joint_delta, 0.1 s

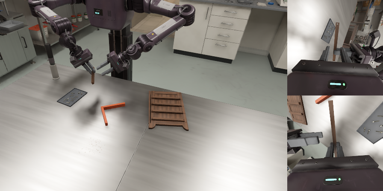R joints 85 13 -93 78 -67 20 -53, 461 87 896, -25 42 -87, 43 -75 -49, 9. L joints 74 81 -104 122 -12 10 -27, 463 148 915, 43 -75 -50, 25 -44 87, 36. Torso joints 704. Base. Camera 1313 673 1490, -76 -24 -60, -33 94 4

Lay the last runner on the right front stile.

R500500500500500500500491 L499496500499502497500500 B500500500
